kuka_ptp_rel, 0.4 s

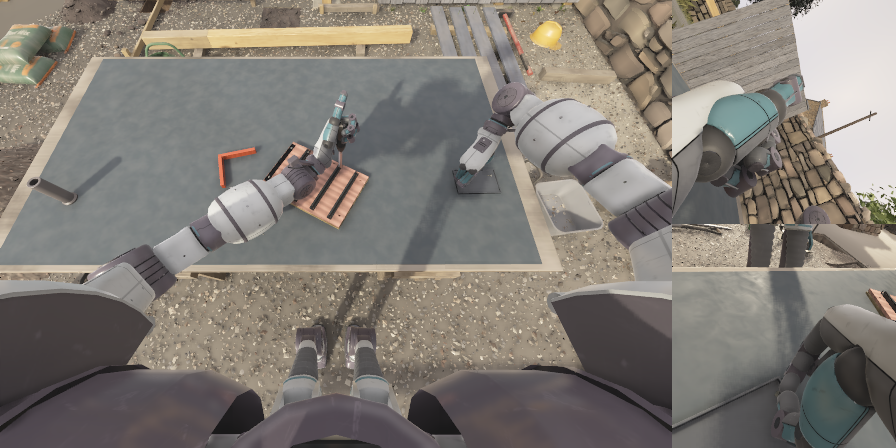R joints 57 50 -55 70 95 -102 -113, 568 -436 24, -15 -9 -98, -63 77 3, 0, tips 24 49 133, 28 66 135, 9 56 79. L joints 37 31 -57 95 34 25 100, 626 -86 218, 1 -95 32, -100 -3 -7, 0, tips 84 -118 98, 31 -45 82, 7 -42 72. Torso joints 533. Base. Head 0 68. Camera 130 0 724, 38 0 -93, 0 -100 0

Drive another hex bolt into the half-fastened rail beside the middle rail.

R: PTP_REL {A1 -0.05, A2 0.05, A3 0.01, A4 0.07, A5 0.02, A6 0.03, A7 0.00}
L: PTP_REL {A1 1.09, A2 0.86, A3 -1.48, A4 0.15, A5 -0.30, A6 0.43, A7 1.50}
